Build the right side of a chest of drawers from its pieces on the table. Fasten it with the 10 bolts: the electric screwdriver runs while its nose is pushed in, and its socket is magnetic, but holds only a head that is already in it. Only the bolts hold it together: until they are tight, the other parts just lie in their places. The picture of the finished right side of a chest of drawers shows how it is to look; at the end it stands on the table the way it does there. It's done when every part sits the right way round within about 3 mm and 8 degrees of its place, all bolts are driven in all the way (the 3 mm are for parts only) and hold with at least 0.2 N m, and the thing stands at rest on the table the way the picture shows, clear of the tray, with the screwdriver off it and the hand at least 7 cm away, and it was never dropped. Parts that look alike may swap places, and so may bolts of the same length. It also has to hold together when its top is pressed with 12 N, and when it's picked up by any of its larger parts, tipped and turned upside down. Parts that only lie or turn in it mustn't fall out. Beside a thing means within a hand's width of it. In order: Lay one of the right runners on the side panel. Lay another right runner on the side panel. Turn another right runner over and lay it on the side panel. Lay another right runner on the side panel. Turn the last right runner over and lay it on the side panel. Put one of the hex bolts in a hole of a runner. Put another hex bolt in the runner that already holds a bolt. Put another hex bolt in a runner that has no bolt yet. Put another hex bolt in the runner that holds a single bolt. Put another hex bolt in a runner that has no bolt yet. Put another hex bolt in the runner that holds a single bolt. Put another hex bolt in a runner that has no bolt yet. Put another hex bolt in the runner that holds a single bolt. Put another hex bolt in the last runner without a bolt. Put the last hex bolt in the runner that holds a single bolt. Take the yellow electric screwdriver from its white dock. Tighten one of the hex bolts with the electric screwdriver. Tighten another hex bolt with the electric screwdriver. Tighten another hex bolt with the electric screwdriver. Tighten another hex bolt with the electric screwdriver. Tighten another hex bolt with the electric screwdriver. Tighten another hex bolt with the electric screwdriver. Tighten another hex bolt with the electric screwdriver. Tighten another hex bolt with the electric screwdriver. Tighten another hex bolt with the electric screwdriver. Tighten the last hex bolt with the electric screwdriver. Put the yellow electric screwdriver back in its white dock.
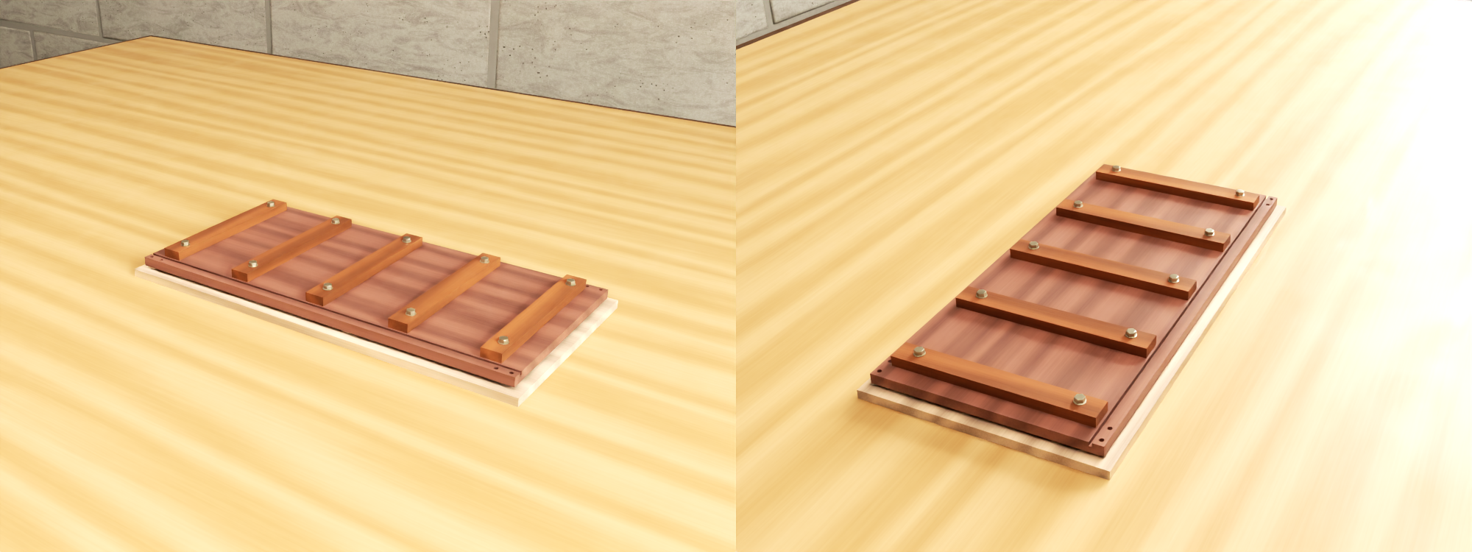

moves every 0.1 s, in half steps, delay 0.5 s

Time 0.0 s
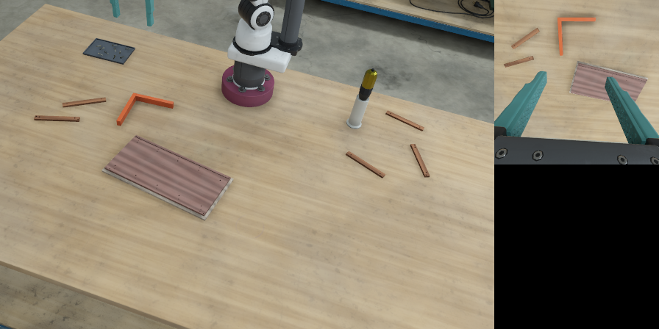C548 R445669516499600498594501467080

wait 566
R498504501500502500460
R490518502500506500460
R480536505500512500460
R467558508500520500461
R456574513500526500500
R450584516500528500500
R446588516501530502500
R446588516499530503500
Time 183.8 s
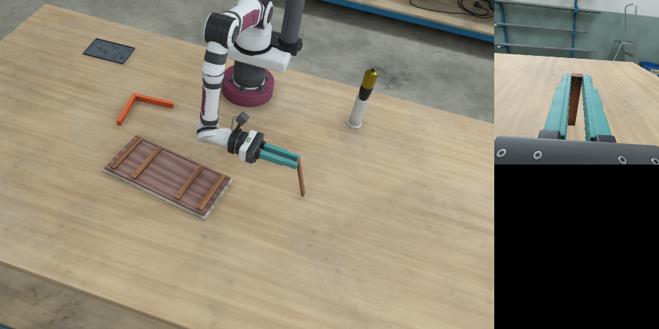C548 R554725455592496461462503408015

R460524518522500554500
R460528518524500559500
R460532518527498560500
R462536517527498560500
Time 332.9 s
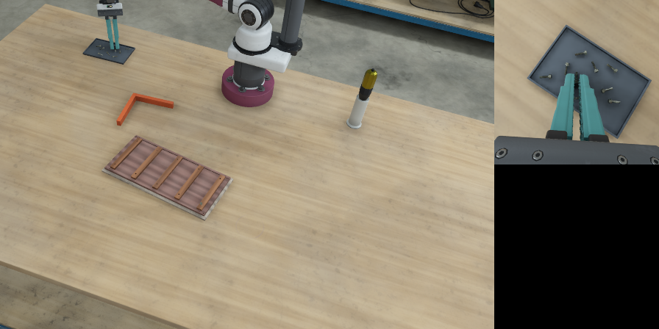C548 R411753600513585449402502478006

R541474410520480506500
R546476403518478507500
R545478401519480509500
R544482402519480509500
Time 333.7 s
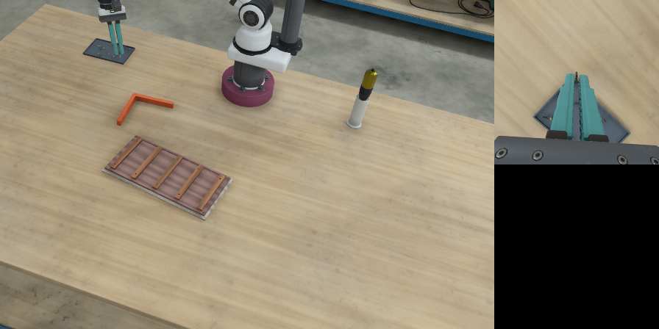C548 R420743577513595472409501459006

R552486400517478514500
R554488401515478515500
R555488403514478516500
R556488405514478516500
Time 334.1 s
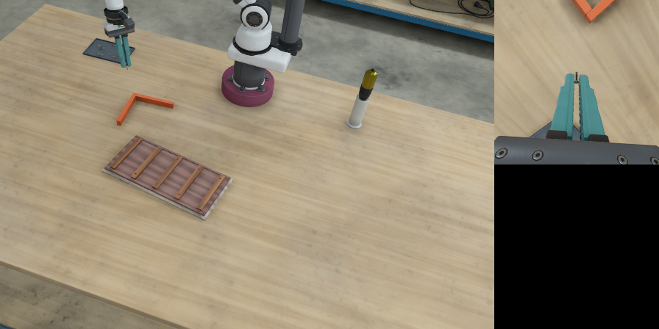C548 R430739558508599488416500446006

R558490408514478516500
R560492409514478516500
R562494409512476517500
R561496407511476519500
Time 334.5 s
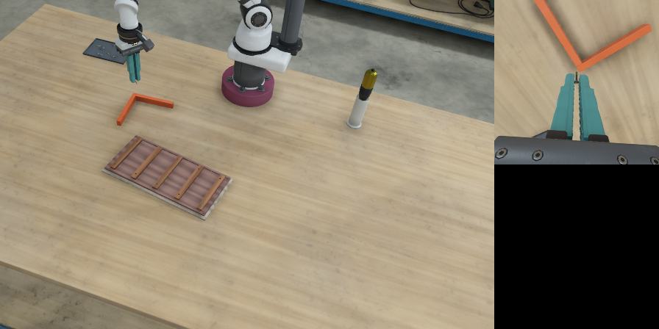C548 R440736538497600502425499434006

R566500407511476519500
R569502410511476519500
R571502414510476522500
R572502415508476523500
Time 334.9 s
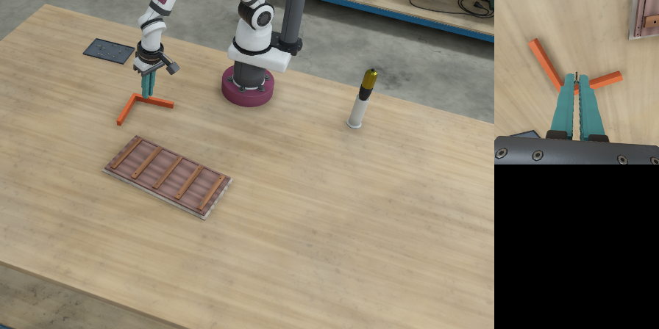C548 R453734517480597512439498421006

R574506416508474523500
R578510419508474523500
R579512421507474525500
R579512423505474526500
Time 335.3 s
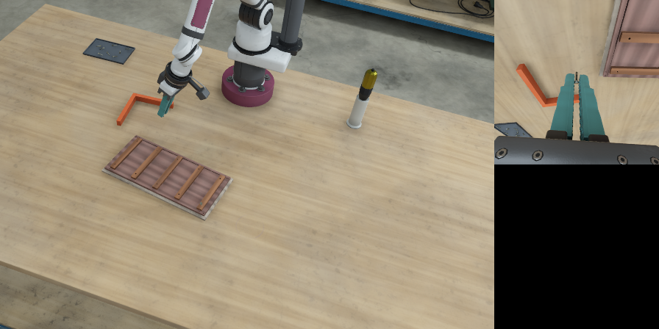C548 R465733501464592516452496412006

R581512422504474524500
R581514422503474525500
R579516423501472526500
R578518425501474526500
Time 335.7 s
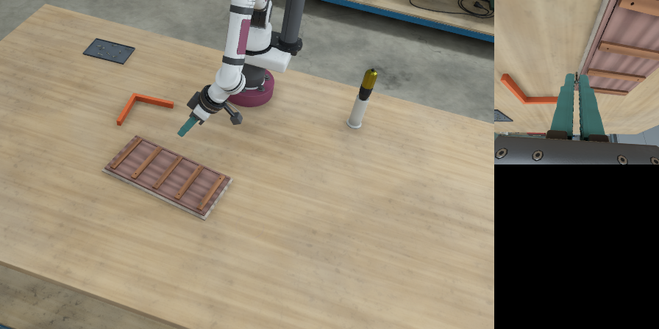C548 R480734484446583514469495405006

R557526446499482518500
R530536469500488509500
R511528486
hold
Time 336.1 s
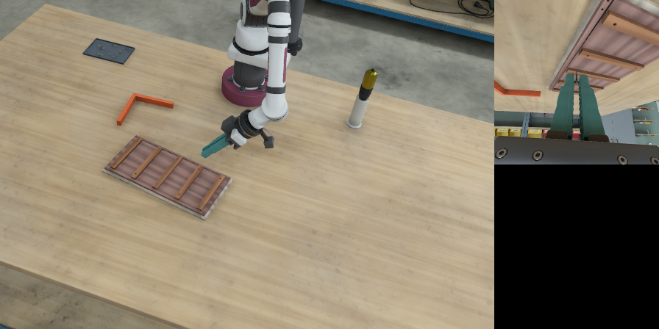C548 R496736468429570504488494401006

hold
hold
hold
hold
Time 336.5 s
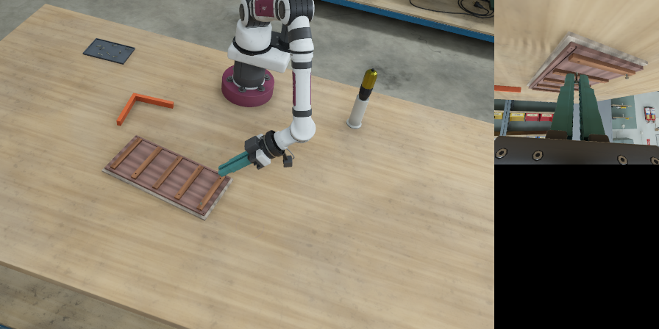C548 R504742460423564498498494400006

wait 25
R500502500
R501506502
R503510501
R500508500
R500506500
R500504500
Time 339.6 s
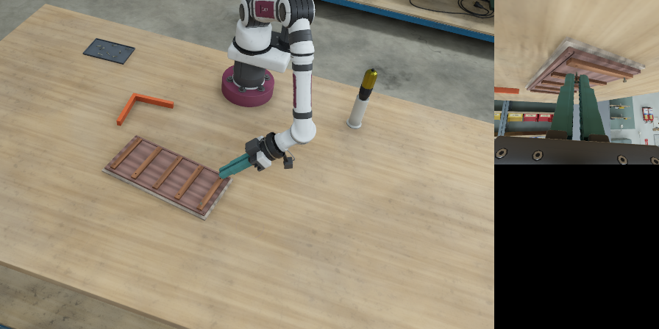C548 R504742460423564497498494400006

R500504500
R499504498
hold
R500502500
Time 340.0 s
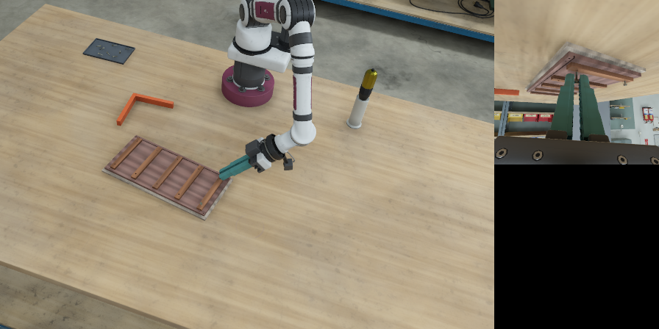C548 R504744460423564498498494400006

hold
R499502503
hold
hold
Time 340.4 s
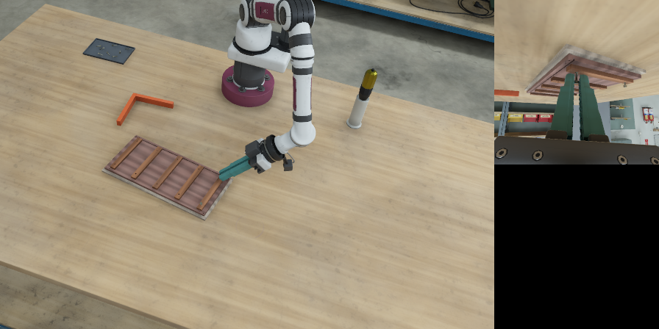C548 R504744460423564498498494400006

R500502500
hold
hold
hold
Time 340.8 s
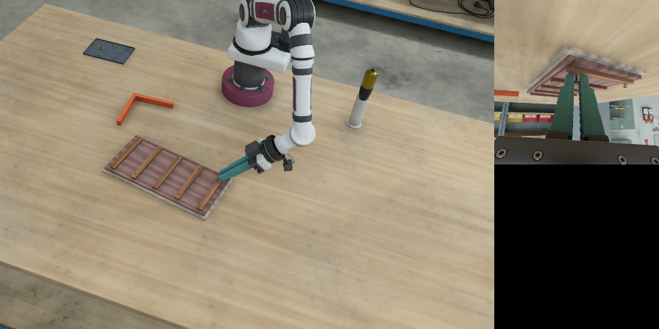C548 R504745460423564497499494400006

hold
hold
hold
hold
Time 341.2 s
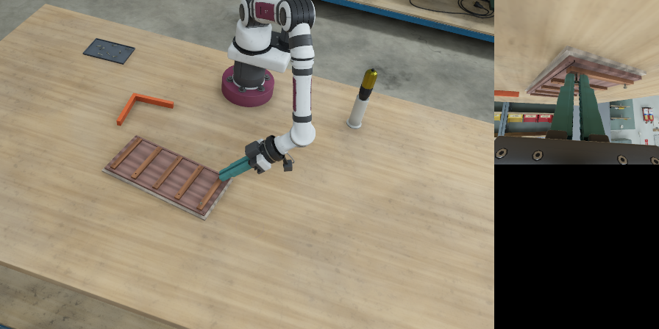C548 R504745460423564497498494400006

hold
hold
hold
hold
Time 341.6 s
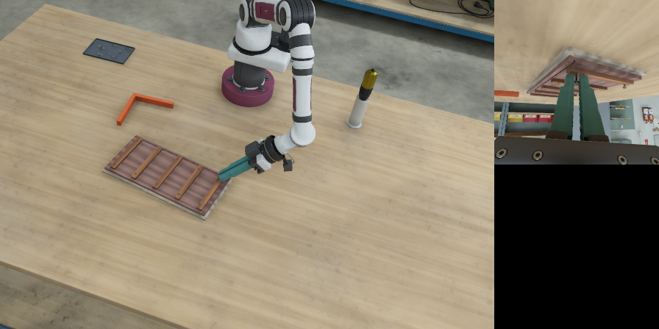C548 R504745460423564497498494400006

hold
hold
hold
hold
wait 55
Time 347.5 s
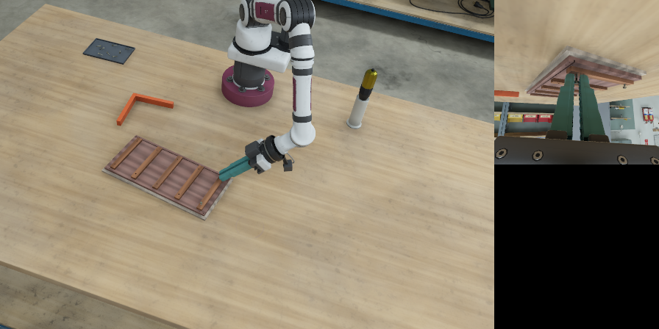C548 R504745460423564497498494400006

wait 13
R500502500
R500502500501500502514
R500502500501500502508
hold
hold
hold
hold
R500496500499500498500
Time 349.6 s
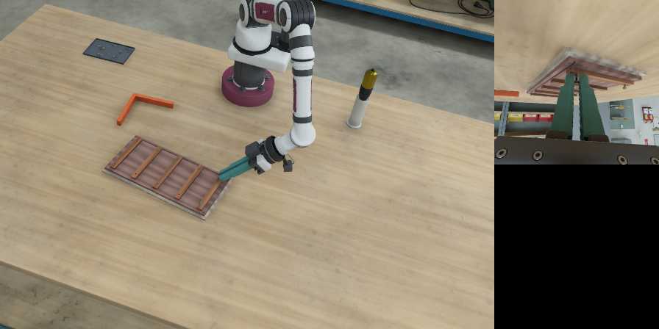C548 R504745460423563498498494400017

R496482502499496492500
R490468507501490482497
R473460519501488462507
R457460532502488446500
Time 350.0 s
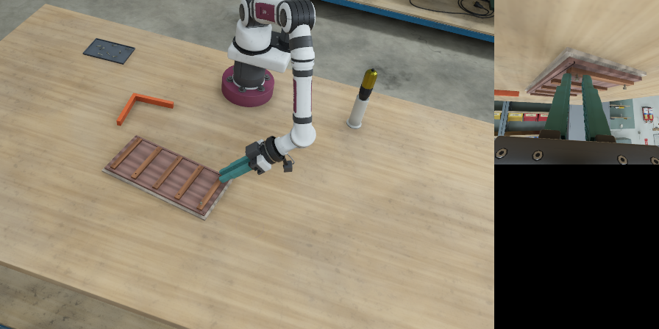C548 R504745460423564498498494400014

R444466551505488443500
R435472566506486449500
R432480574504484461500
R431488581504482470500
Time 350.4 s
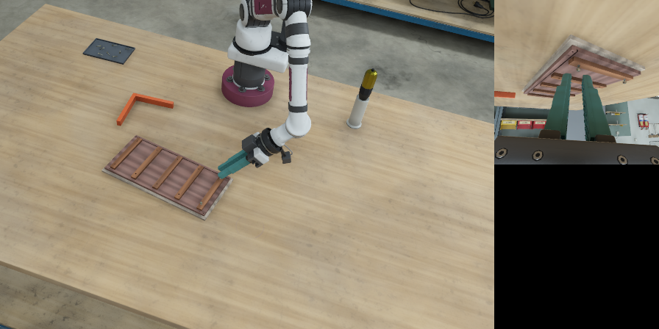C548 R502740462433574493504494400013

R433492585507480477500
R436492588508480483500
R436494588508480488500
R434498589507480490500
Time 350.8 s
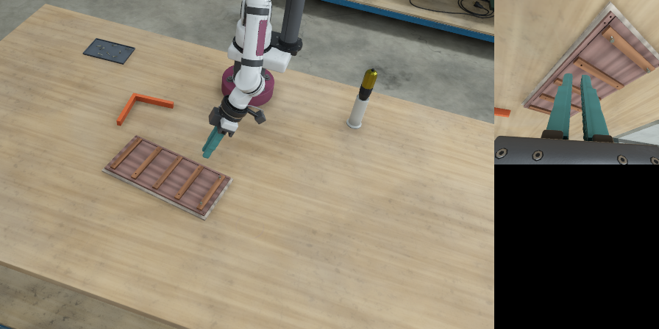C548 R489735474465593490512494401011

R433498591506480495500
R433498591507480497500
R436498592507478497500
R441498592505478498500
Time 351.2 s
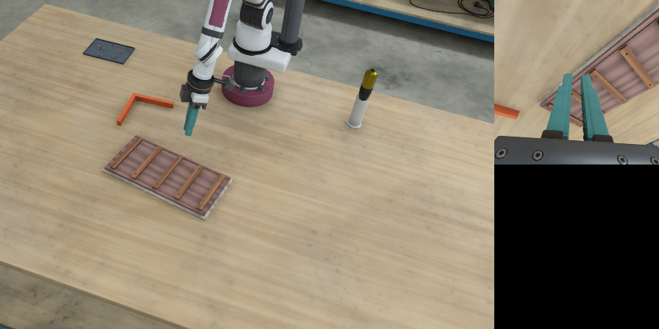C548 R475734494482598488528494404011

R441500594507476497500
R440504595509474496500
R440506595510474493500
R440508595512472492500
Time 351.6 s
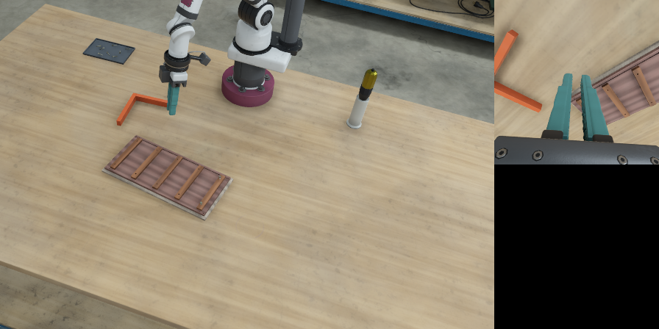C548 R463733510487598488540494409011

R440508595514470492500
R440508595516468491500
R440510595519466489500
R442512596523462488500
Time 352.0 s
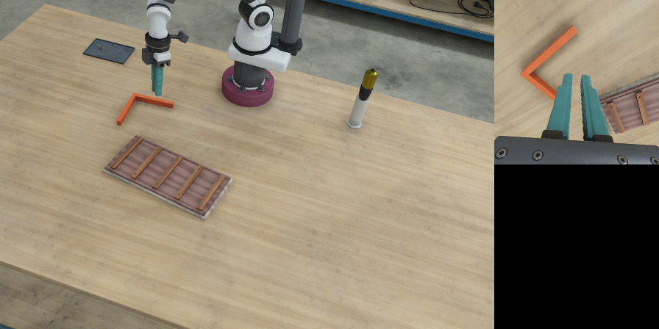C548 R451733529493599489556494417011

R445516597527460486500
R445518597531458486500
R445520597538452487500
R446520594543450488500
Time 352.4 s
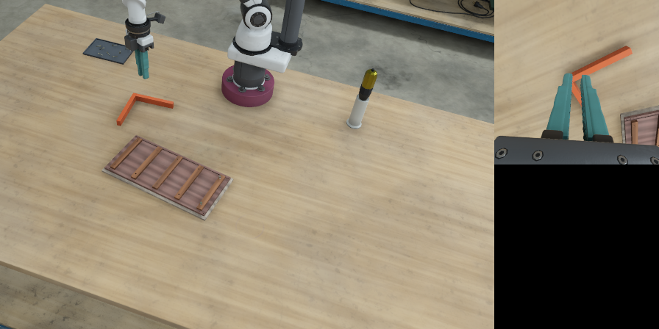C548 R439735548502600497573496432011

R448522595546448490500
R452524598548446494500
R451526596548446498500
R451530586545450502500
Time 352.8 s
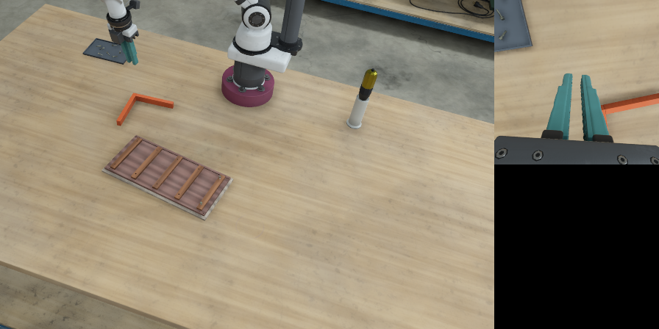C548 R427739571511597522592499461011

R464536556532464503500
R481536526517480503500
R493524508508492503500
R496510502
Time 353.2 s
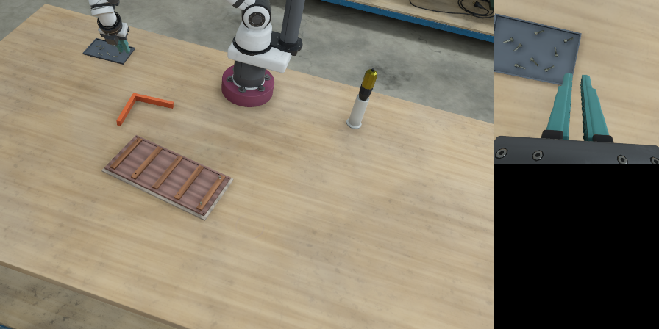C548 R417744591501585553600501497011

hold
hold
R500500500
hold
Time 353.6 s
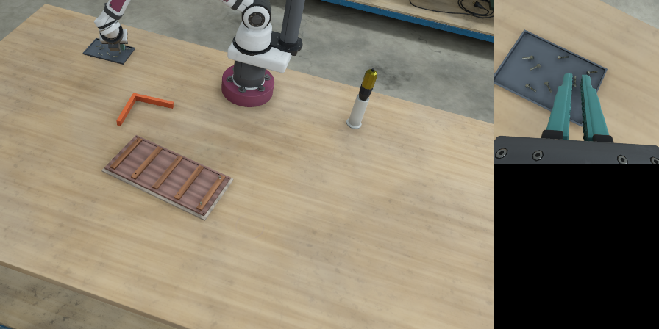C548 R414750596493579561600501510011

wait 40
R500502500
R501506497500498500500
R500510496
R500512496
R499510498
hold
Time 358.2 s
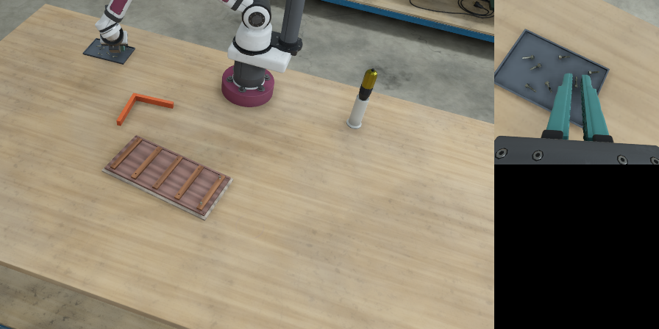C548 R413750596492578562600502510011

hold
R500502500500500500489
hold
hold
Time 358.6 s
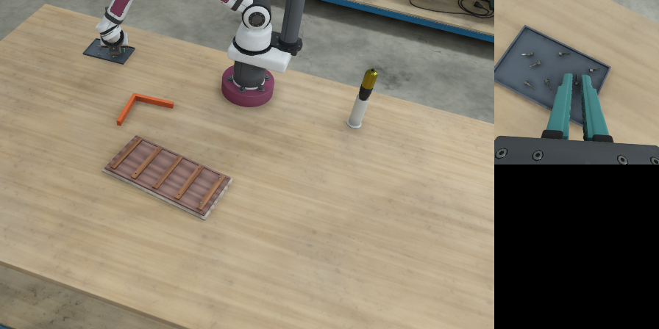C548 R414752596492578562599502511011

hold
hold
hold
hold
hold
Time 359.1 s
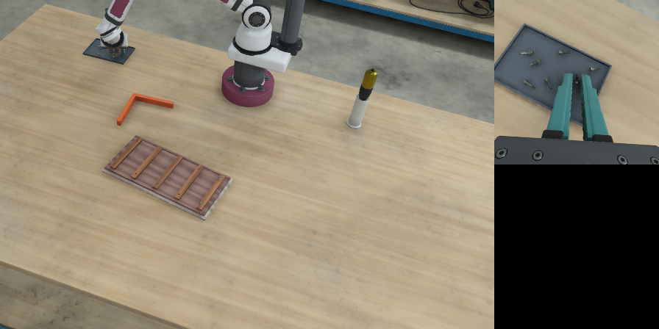C548 R413753596492578562599502511007

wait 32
R500500500498500501500
R503484497494498501500
R505466487488496499500
R515462456483496497500
R527470422479496496500
R531476403474494496500
R532480396472494495500
R533480393471494493500
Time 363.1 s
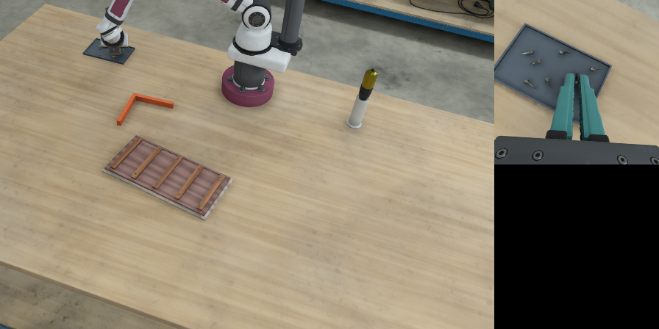C548 R414750595491580560599503512006

R535480392473492493500
R536482394473492493500
R538484393471494493500
R539486391471494493500
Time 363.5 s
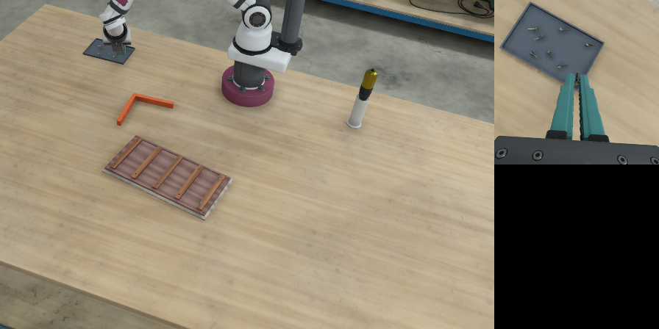C548 R419744579490588546599503516006

R539486391470494492500
R540488392470492492500
R540486392470494492500
R540488392472494491500
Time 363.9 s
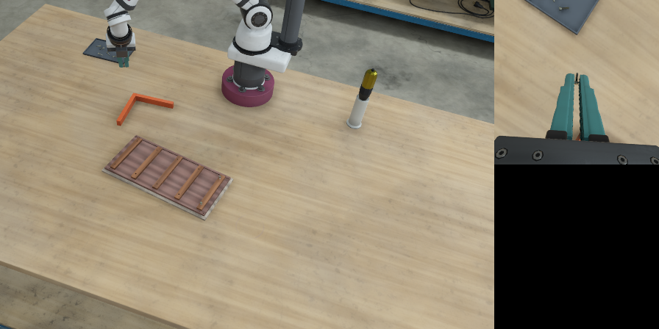C548 R427739554491596527598503521006

R541490392472494491500
R544494393470492492500
R545494394470492492500
R547496396472494491500
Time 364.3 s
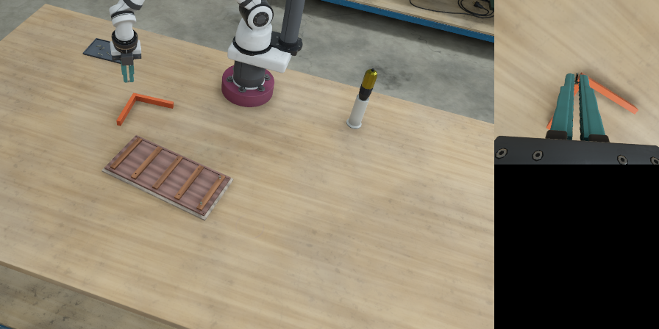C548 R434737534494599510597503524006

R549498395472494491500
R553500398471492489500
R554502399471492489500
R554504399471494489500
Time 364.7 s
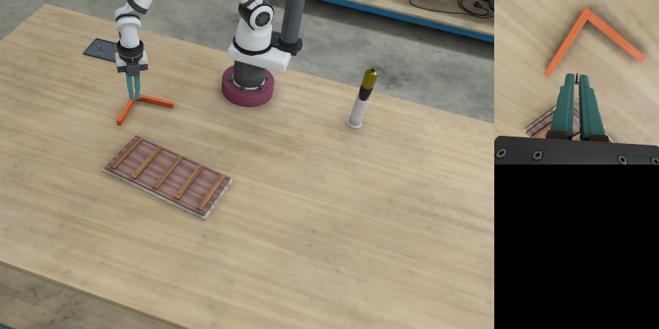C548 R444734509500599489596503529006

R555506399471494489500
R556510400471494489500
R557512402471494489500
R557514402471494489500
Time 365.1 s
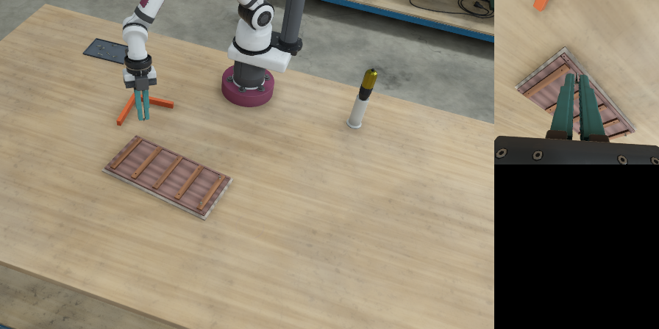C548 R454734488507595471594503533006

R558514400473494488500
R557514402473494488500
R553514408474494490500
R539524435482496493500
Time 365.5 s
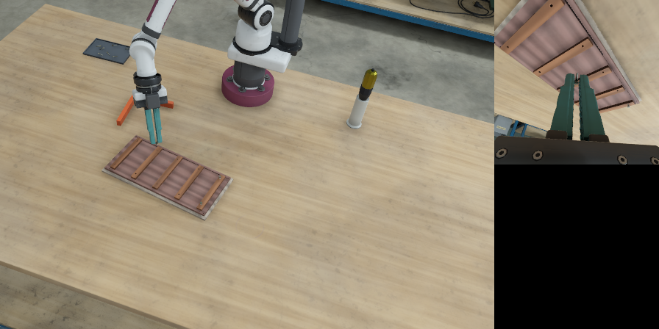C548 R464736470514589457593503536006

R521532464489498494500
R509526485
hold
hold
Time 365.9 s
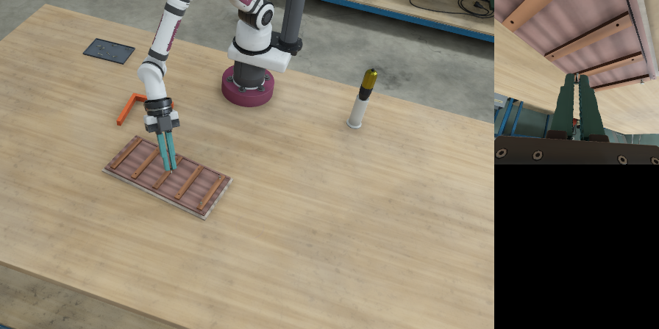C548 R476738449523578442592502539006

hold
hold
hold
hold
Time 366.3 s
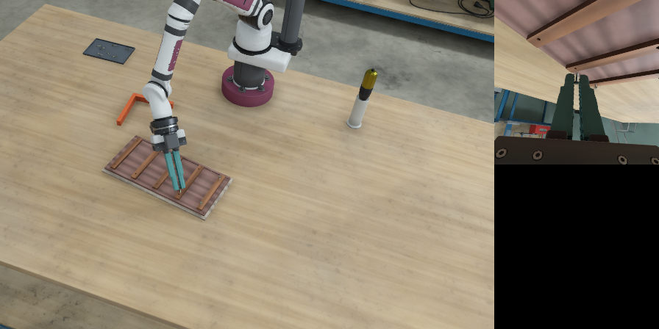C548 R480743442526573437591502541006

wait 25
R498500501
R494502501
R494502501
R496504500
R497504499
R500504500
R500504500
hold
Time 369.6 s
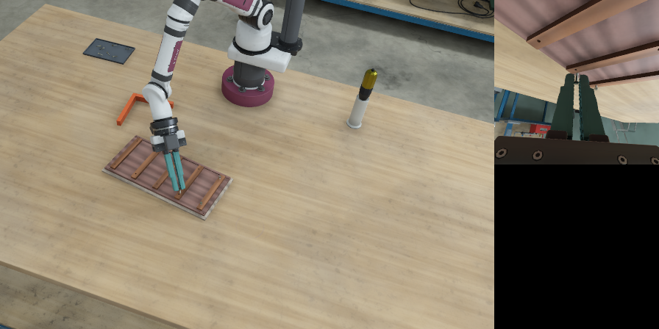C548 R480744442526573437591502541006

R499502498
R502502499
R503500501
R499500503
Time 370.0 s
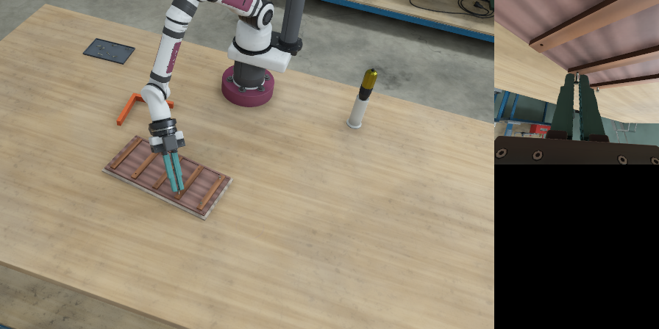C548 R479744442526573437591502541006

hold
R500502500
hold
hold
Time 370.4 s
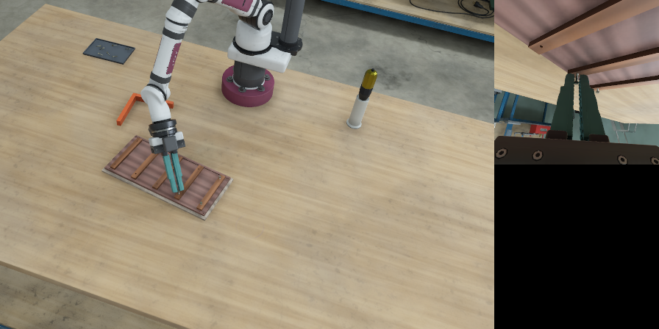C548 R479745442526573437591502541006

hold
hold
hold
hold
